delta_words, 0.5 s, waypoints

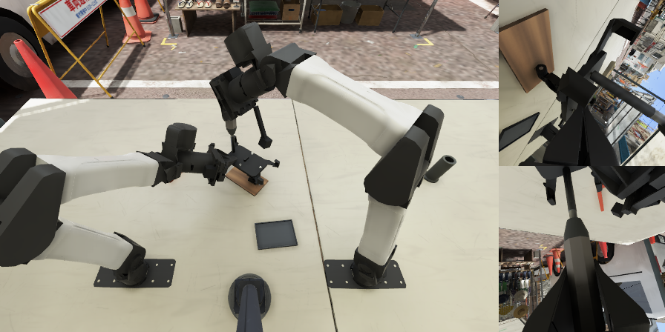R -53 390 483, -55 65 52, -69 0 -72, 30. L -48 525 446, 87 43 24, 33 -87 37, 0. Camera 639, 0 78 62, 100 0 0

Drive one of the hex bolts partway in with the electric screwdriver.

R right 0 close 10 L right 0
